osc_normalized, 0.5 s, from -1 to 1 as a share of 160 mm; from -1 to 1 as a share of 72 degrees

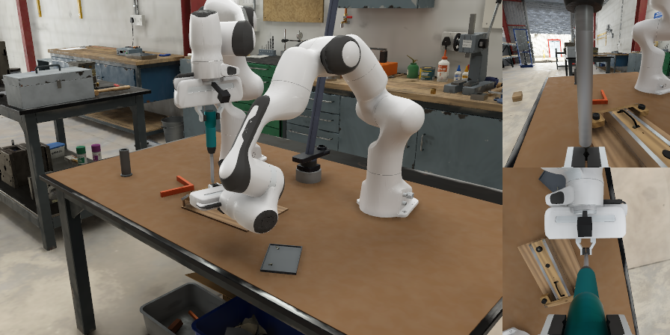R 561 79 368, 1 4 -100, 97 -26 0, 34. L 562 87 151, -24 -97 1, -97 24 -1, 2. Camera 1456 1134 686, -67 -67 -33, -70 71 -1

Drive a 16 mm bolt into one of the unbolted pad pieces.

[0.000, 0.000, 0.000, 0.000, 0.000, 0.000, 0.99, -0.001, -0.006, -0.011, 0.000, 0.000, 0.000, 1.00]
